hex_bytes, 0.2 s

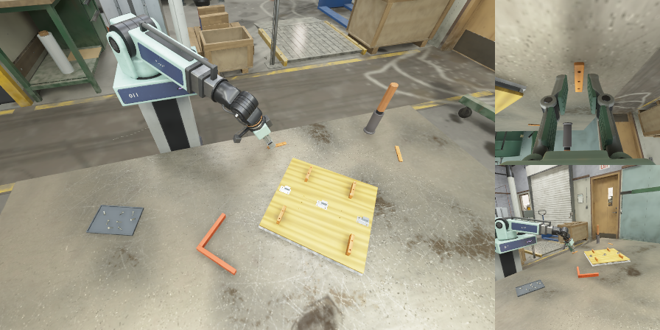R 85 636 640, 43 88 17, -36 0 93, 26. Base. Camera 670, -1 77 64, 100 1 0

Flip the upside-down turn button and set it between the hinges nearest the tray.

80780080A800800800BBE800800800
